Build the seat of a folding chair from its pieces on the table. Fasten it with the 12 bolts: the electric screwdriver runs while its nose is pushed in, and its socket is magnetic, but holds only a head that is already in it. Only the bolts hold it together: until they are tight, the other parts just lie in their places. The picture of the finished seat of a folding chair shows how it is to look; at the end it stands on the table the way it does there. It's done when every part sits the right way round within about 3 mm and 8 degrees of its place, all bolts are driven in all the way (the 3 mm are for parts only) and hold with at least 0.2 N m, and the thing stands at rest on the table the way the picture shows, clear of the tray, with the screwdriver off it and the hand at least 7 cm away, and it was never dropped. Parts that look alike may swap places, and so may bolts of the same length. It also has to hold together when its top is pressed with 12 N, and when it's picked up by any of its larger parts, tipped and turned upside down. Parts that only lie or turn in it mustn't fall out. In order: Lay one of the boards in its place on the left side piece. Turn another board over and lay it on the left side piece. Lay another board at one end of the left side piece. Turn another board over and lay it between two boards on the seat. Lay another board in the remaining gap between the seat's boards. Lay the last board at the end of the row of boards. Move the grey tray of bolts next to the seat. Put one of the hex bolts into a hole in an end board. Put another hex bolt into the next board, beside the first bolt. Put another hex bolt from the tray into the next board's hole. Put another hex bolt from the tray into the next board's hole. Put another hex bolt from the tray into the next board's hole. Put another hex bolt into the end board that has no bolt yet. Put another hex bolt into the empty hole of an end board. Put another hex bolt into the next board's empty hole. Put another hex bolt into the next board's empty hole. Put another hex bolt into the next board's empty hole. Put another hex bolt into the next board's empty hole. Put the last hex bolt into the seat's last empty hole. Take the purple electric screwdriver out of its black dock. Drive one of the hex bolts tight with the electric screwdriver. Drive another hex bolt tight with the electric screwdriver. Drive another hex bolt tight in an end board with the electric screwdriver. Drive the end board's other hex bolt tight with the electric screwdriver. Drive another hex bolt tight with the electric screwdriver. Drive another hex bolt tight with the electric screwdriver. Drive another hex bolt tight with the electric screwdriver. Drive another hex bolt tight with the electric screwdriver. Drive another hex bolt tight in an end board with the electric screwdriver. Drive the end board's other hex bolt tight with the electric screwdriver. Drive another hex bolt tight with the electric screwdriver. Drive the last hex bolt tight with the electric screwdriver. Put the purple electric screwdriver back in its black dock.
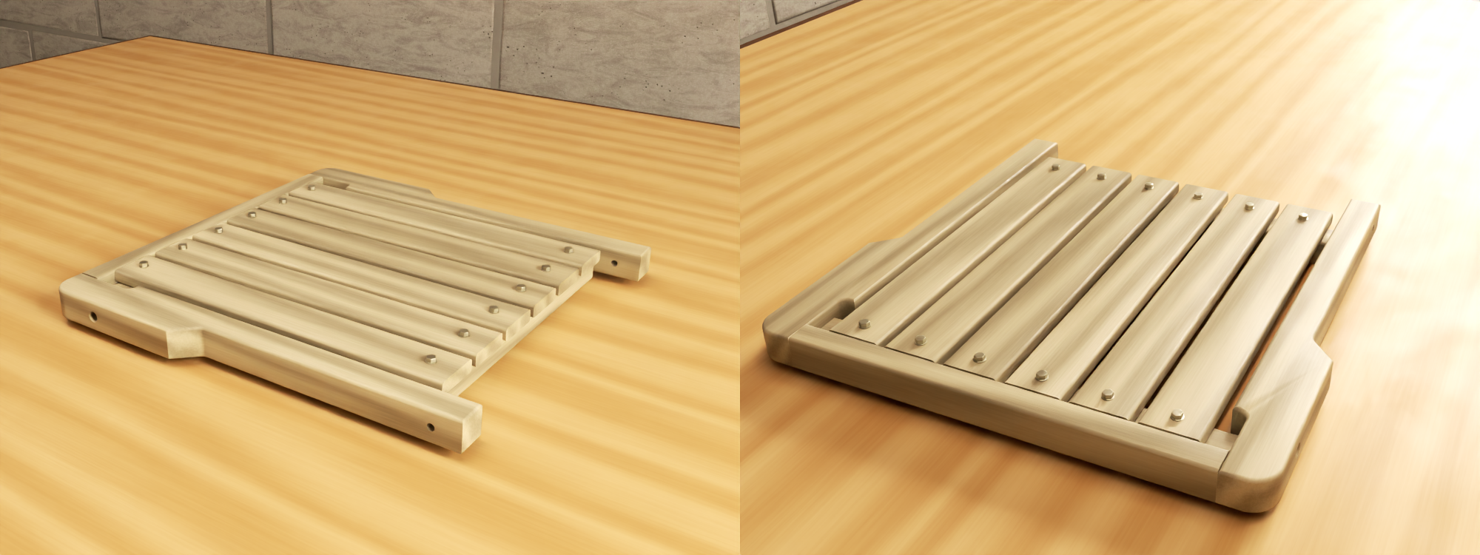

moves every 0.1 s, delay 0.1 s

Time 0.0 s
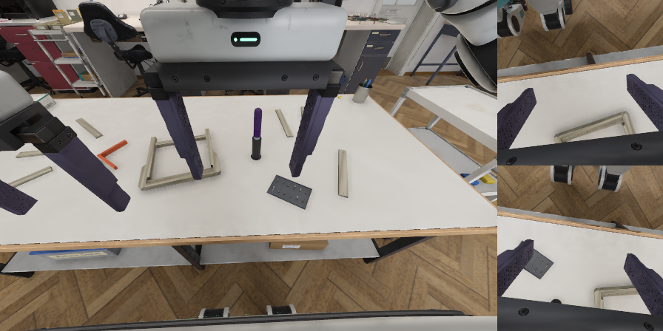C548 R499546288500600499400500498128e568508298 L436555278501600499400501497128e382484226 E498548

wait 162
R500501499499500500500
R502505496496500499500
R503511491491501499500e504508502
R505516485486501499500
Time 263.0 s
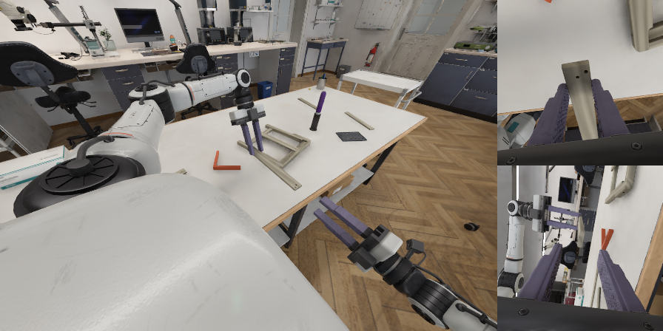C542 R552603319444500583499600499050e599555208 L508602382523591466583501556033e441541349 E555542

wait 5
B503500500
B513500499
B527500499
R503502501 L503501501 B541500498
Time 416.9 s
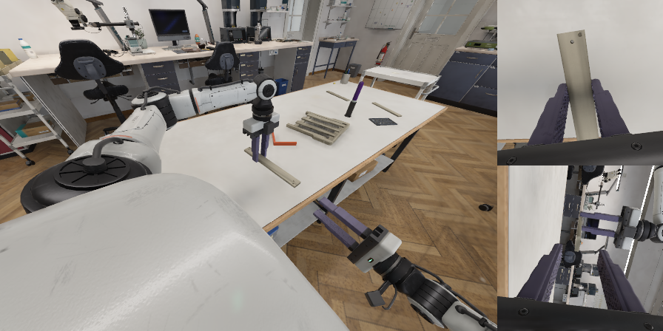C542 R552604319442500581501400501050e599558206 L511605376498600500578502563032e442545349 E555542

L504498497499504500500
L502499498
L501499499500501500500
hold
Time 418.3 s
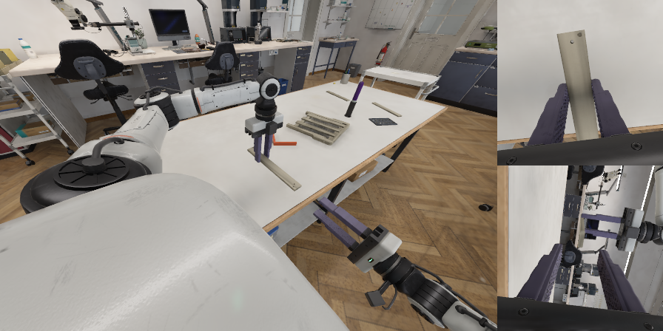C542 R552604319442500581501400501050e600558206 L513604374498600500582501557032e443545349 E555542

B516500500
B523500499
R501500500 L501501500 B530500499
B536500499
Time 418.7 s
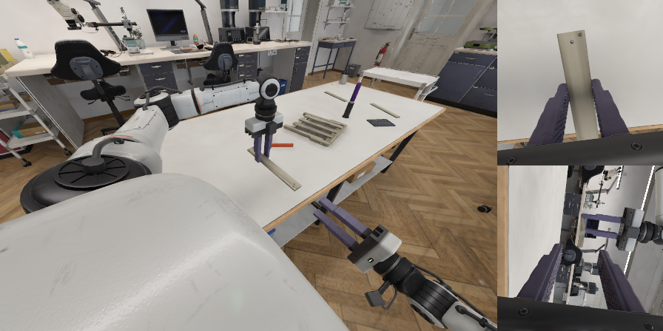C542 R552604319442500581501400501050e598558205 L513604375498600500582501557032e442545348 E555542

B542500499
L501500501 B547500499
B552500499
B556500499
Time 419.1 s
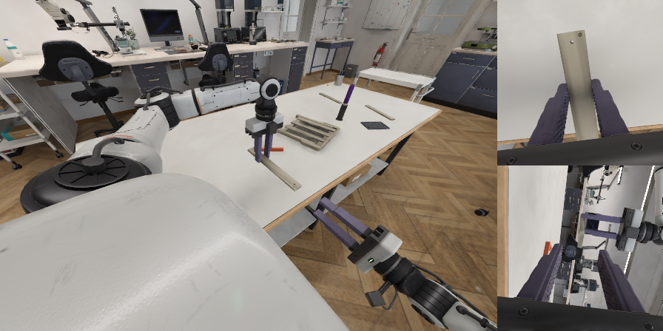C542 R552604319442500581501400501050e597558204 L513604375498600500582501557032e441545348 E555542

B560500499
B563500499
B566500499
B569500499
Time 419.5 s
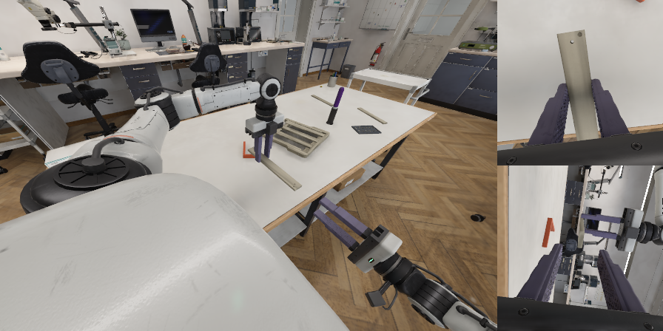C542 R552604319442500581501400501050e597558203 L513604375498600500582501557032e440545347 E555542

L501500500 B570500499
R501501500 B571500498
B571500498
B570500499
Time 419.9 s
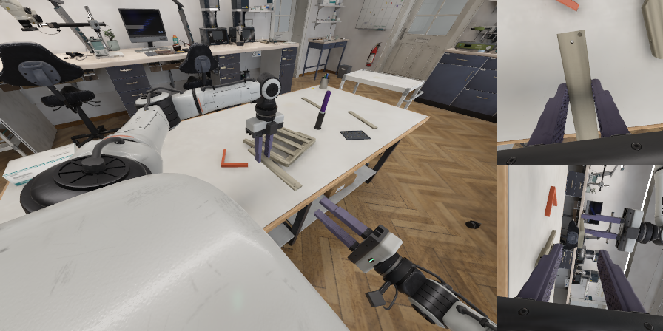C542 R552604319442500581501400501050e596558203 L514604375498600500582501557032e440545347 E555542

B569500499
B567500499
L500500499 B564500498
R500499499 B561499498
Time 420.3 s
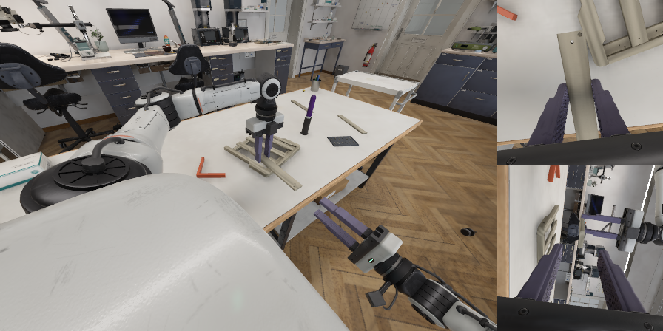C542 R552604319442500581501400501050e596558203 L514604375498600500582502557032e440545347 E555542

B558499499
R500500500 B554500499
R499500501 L499500501 B548501499
B543500499
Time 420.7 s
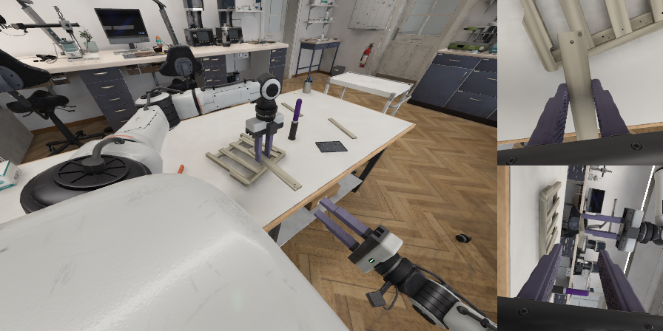C542 R552604319442500581501400501050e597558204 L513604374498600500582502557032e441545347 E555542

B537500500
L499499499 B531500500
R499500500 B525500499
L500499499 B519500499
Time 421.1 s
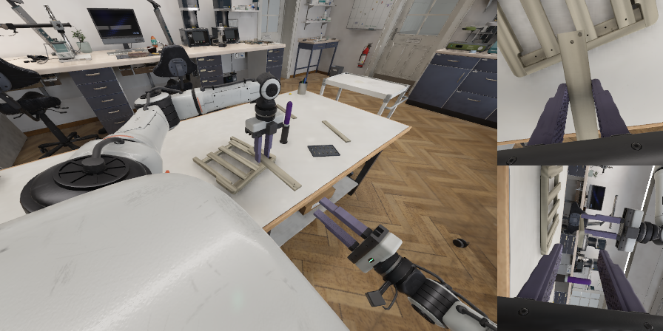C542 R552604319442500581501400501050e598558205 L513604374498600500582502557032e442545348 E555542

L500499499 B512500500
hold
hold
hold
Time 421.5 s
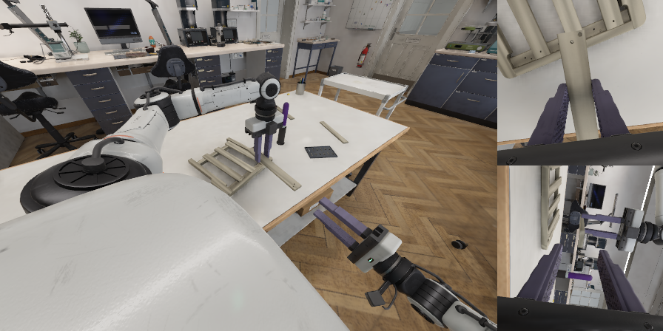C542 R552604319442500581501400501050e599558206 L513604374498600500582502557032e443545349 E555542

hold
hold
hold
hold
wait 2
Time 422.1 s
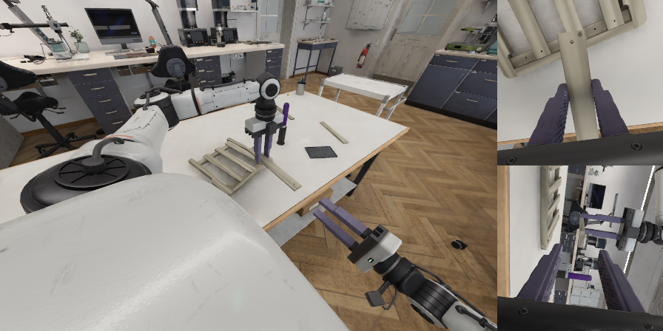C542 R552604319442500581501400501050e599558205 L513604374498600500582501557032e443545349 E555542

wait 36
R499500501
R494500508
R487500517
R481500526
R478500532
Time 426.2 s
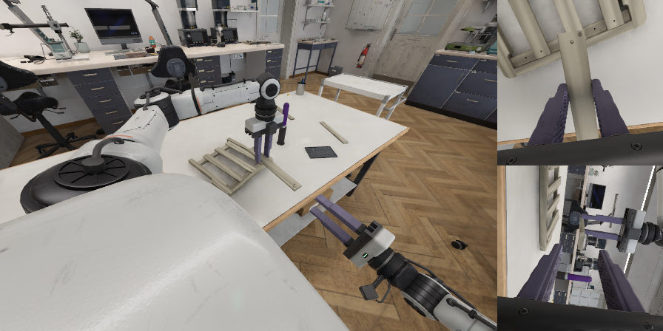C542 R549604323442500581501400501050e598559209 L513604374498600500582501557032e443545349 E555542

R478500531
R481500527
R486500520
R490500514
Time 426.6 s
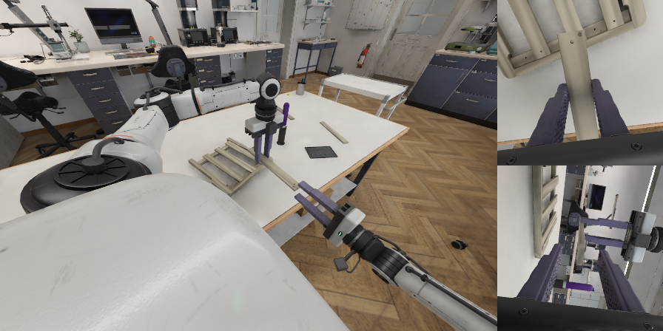C542 R540604336441500581501400501050e590563220 L513604374498600500582501557032e443545349 E555542

R494500510
R496500506
R497500504
hold
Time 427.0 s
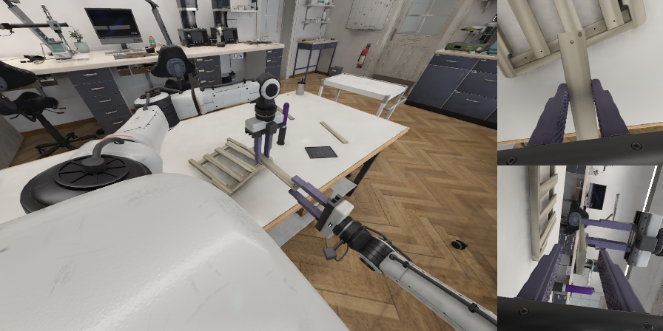C542 R536604341442500581501400501050e586564224 L513604374498600500582501557032e443545349 E555542

R500500501
R500500501500500500493
hold
R500500500
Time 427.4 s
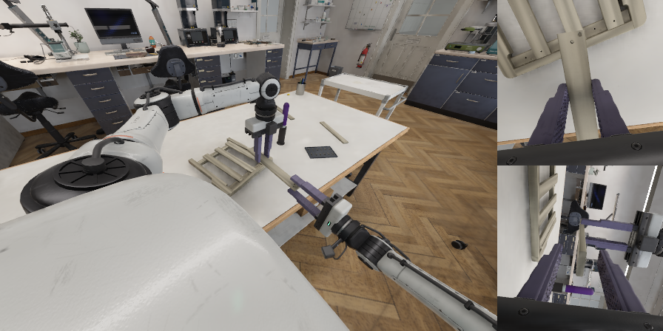C542 R536604342442500581501400501050e585564224 L513604374498600500582501557032e443545349 E555542

hold
hold
R500500500500500500493
hold
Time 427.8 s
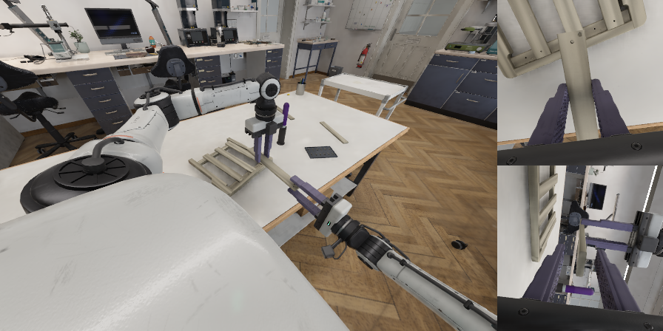C542 R536604342442500581501400501043e585564224 L513604374498600500582501557032e443545349 E555542

R500500500500500500493
hold
R500500500500500500493
hold
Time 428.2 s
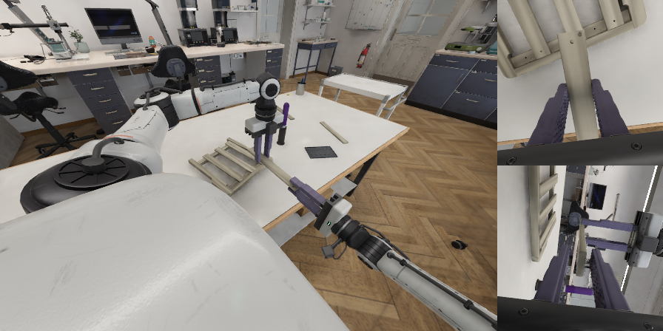C542 R536604342442500581501400501029e585564224 L513604374498600500582501557032e443545349 E555542

R500500500500500500493
hold
R500500500500500500494
hold
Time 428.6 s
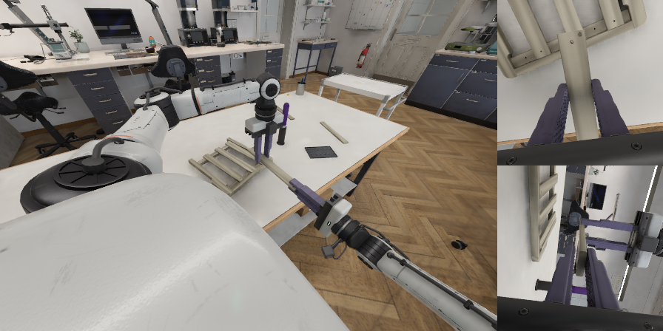C542 R536604342442500581501400501015e585564224 L513604374498600500582501557032e443545349 E555542

R500500500500500500497
hold
R500500500500500500497
R500500500500500500497
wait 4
R500500500499500500497
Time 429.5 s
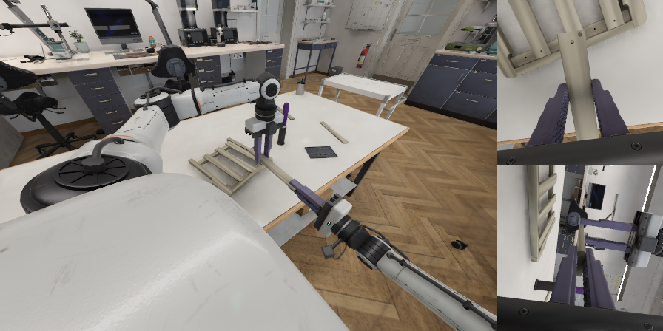C542 R536604342442500581501400500009e585564224 L513604374498600500582502557032e443545349 E555542

hold
hold
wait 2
L500500500501500500521
hold
